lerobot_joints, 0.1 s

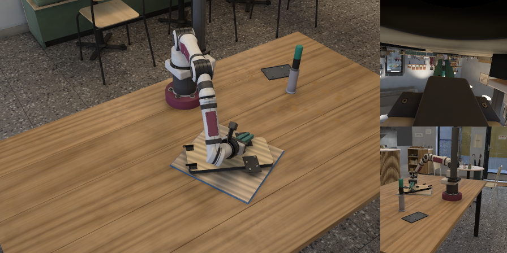R joints 21 77 62 3 122 -13, 391 30 54, -32 88 -34, -94 -34 0, 6. Camera 1183 -754 1045, -63 42 -65, 55 83 0
{"j1.pos": 21.5, "j2.pos": 77.0, "j3.pos": 62.3, "j4.pos": 3.2, "j5.pos": 122.4, "j6.pos": -13.0, "grip.pos": 7}

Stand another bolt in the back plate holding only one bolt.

{"j1.pos": 21.6, "j2.pos": 77.5, "j3.pos": 61.7, "j4.pos": 3.0, "j5.pos": 122.5, "j6.pos": -13.1, "grip.pos": 0}
